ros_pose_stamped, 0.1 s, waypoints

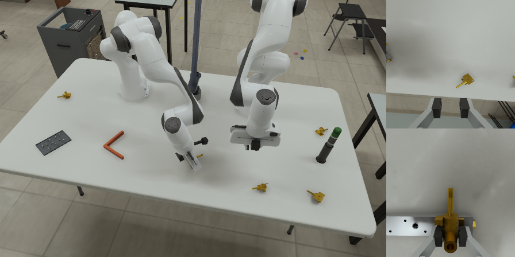R 501 85 37, -19 24 -95, 79 61 0, 22. L 510 349 189, 0 0 -100, -10 100 0, 26. Camera 1295 226 1075, -69 -12 -72, -19 98 2
right_pose: {position: {x: 0.5013, y: 0.0855, z: 0.0368}, orientation: {x: -0.434, y: -0.887, z: -0.067, w: 0.140}}
right_gripper: {position: 0.0215}
left_pose: {position: {x: 0.5104, y: 0.3486, z: 0.1893}, orientation: {x: 0.049, y: -0.999, z: 0.001, w: 0.000}}
left_gripper: {position: 0.0259}

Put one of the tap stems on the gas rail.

right_pose: {position: {x: 0.5012, y: 0.0859, z: 0.0375}, orientation: {x: -0.434, y: -0.887, z: -0.067, w: 0.141}}
right_gripper: {position: 0.0365}
left_pose: {position: {x: 0.5124, y: 0.3490, z: 0.1893}, orientation: {x: 0.049, y: -0.999, z: 0.001, w: 0.000}}
